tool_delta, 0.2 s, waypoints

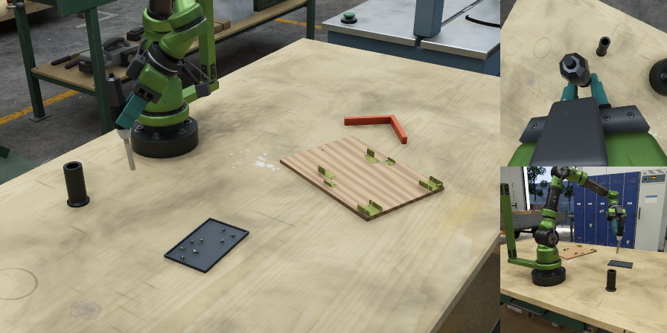R -240 507 1124, -59 81 1, -3 -4 100, 28. Camera 1503, -1 48 88, 100 2 0

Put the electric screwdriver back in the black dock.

R536518527486503519472
